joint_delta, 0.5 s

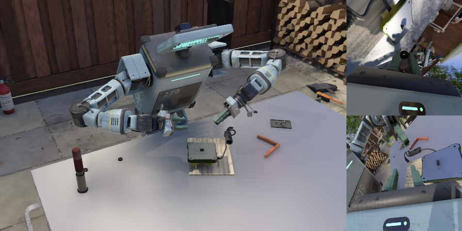R joints 84 72 -59 124 140 -45 -36, 412 -149 215, 1 95 -31, 87 -16 -47, 34. L joints 133 43 -107 116 -48 28 60, 457 8 207, -1 -84 -54, 27 -52 81, 23. Torso joints 360. Base. Camera 1717 -903 1170, -75 40 -52, 48 88 0

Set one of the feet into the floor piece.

R480677516513465358462500 L662284376409405650581478
